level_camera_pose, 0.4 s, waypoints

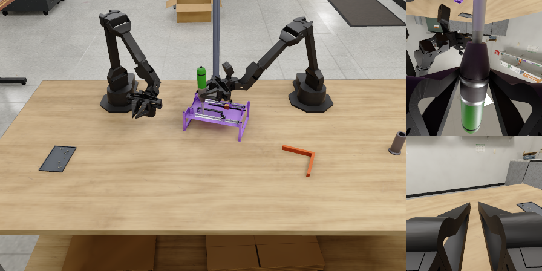R -276 800 1116, -29 18 -94, -96 -4 28, 11. L -17 761 1224, -92 -4 -39, 39 -2 -92, 36. Camera 956, -1 63 78, 100 1 0
R431700529471518406404496528011 L496690556408496461539498408036

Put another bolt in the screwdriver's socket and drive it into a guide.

R412704521438533429431518570011 L496690556408496461539498408026
